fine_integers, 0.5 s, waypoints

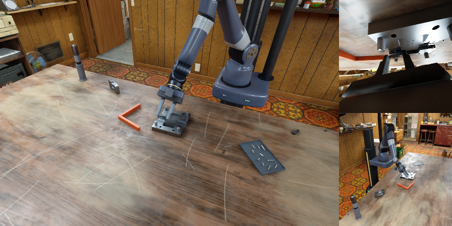R 502 -242 800, 71 -7 -70, -4 99 -14, 38. Base. Camera 1113 52 1318, -74 -32 -60, -41 91 2
50217,-24187,79966,-1123,23464,-1474,3751,0,0,0

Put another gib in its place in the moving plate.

50375,-24200,79048,-1224,23462,-1427,0,1,-1,0
